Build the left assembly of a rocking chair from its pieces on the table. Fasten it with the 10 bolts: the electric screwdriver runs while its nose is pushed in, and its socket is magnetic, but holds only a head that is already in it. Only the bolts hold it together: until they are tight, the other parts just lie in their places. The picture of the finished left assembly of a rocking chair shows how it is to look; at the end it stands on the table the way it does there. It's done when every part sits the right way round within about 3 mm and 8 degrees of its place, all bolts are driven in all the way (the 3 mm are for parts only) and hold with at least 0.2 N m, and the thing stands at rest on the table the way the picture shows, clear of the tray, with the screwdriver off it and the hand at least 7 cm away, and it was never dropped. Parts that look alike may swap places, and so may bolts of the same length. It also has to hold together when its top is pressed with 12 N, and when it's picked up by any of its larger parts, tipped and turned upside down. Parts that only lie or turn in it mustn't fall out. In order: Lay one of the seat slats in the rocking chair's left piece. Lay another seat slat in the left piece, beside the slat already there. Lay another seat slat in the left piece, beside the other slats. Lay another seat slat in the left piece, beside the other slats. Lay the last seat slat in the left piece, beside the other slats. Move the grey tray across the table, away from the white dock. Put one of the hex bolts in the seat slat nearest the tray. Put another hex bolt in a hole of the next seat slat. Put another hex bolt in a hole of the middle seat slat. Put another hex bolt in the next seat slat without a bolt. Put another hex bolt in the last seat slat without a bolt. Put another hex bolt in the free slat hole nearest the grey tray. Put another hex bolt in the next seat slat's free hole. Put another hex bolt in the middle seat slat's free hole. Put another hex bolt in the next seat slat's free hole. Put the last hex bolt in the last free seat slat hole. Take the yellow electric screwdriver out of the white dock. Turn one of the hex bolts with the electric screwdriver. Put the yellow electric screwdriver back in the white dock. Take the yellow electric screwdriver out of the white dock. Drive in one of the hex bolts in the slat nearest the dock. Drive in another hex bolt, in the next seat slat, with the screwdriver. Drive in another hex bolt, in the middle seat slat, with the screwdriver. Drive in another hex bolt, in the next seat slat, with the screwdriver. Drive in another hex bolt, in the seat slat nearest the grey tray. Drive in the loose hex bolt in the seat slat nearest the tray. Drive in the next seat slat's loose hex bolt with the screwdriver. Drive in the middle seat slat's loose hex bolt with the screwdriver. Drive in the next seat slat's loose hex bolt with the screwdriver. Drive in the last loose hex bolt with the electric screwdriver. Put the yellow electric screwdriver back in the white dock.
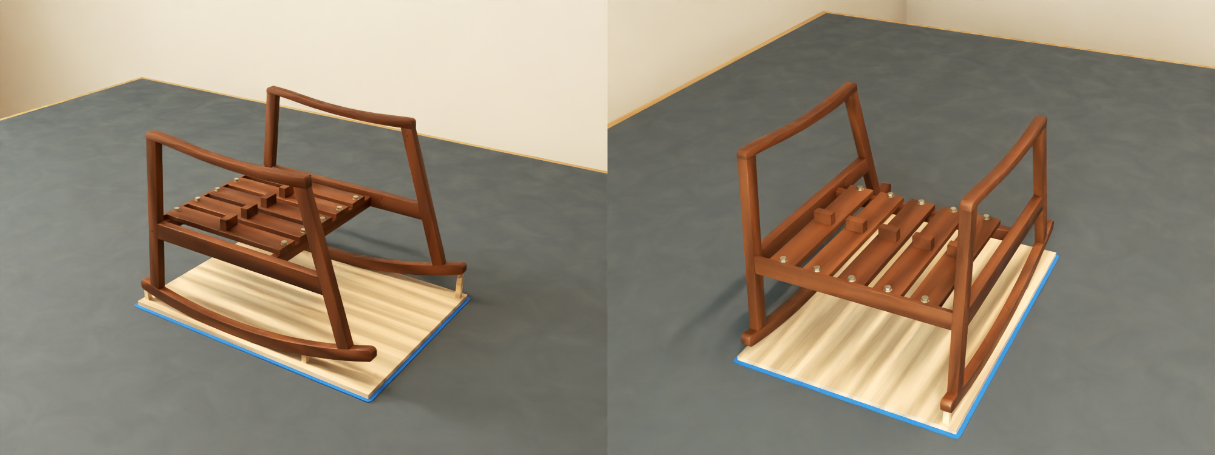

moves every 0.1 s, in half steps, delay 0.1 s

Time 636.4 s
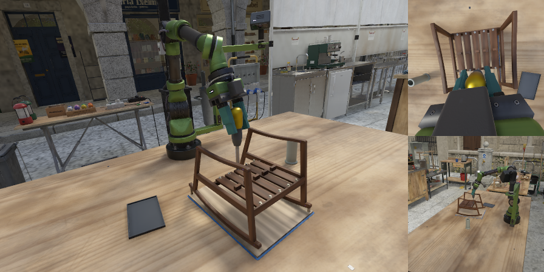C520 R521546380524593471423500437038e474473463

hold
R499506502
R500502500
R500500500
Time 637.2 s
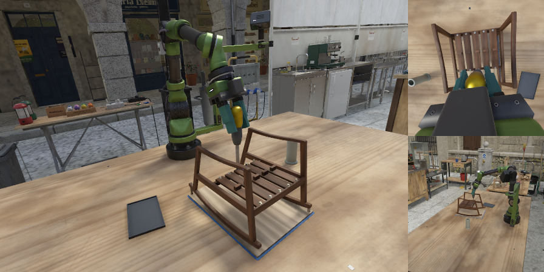C520 R521546380523593471422500437038e474473463

R500514500
R500512500
hold
hold
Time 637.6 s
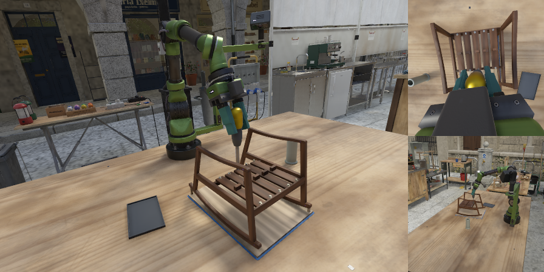C520 R521547380523593471422500437038e474473463

hold
hold
hold
hold
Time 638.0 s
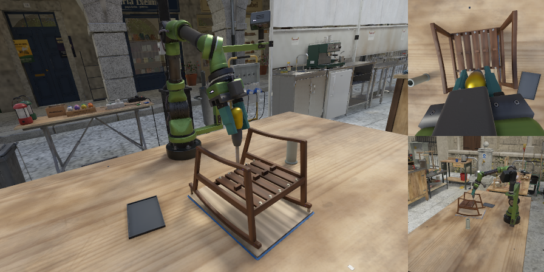C520 R521547380523593471422500437038e474473463

hold
hold
hold
hold
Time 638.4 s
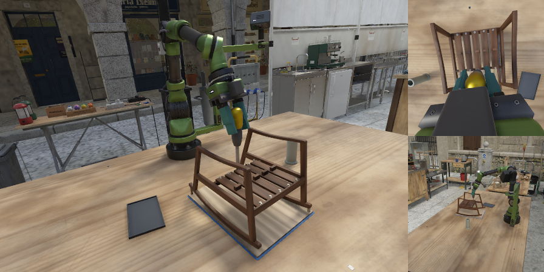C520 R521547380523593471422500437038e474473463

hold
hold
hold
hold
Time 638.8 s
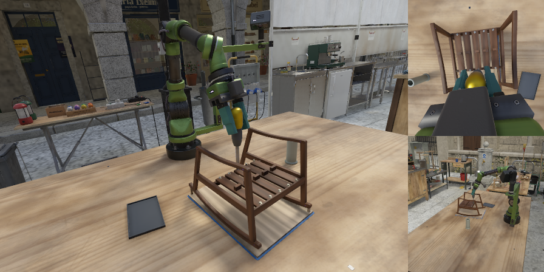C520 R521547380523593471422500437038e474473463

hold
hold
R499502502
R497486501
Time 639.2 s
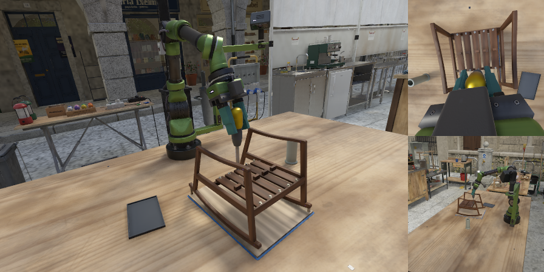C520 R521546380523593471422500437038e474473463

R503470504
R514452512
R525452517
R526466516
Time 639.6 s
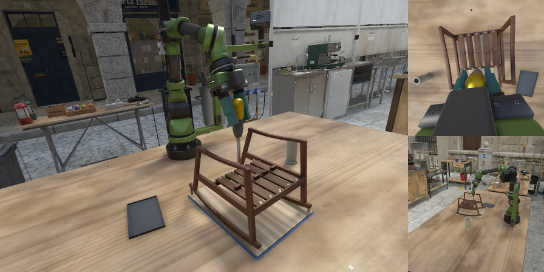C520 R524538382523593471422500438038e474472466

R521482511
R516494508
R511502506
R507506504
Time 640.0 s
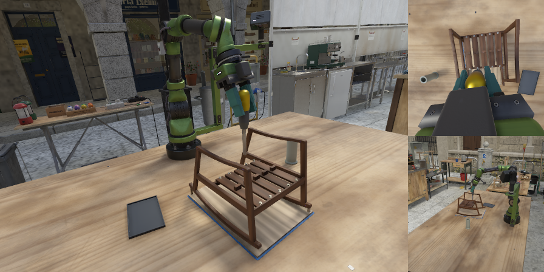C520 R527536384523593471422500438038e474472466

R505504503
hold
hold
hold
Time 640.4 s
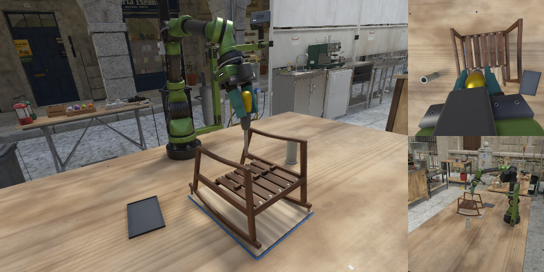C520 R528537384523593471422500437038e474472466

hold
hold
hold
hold
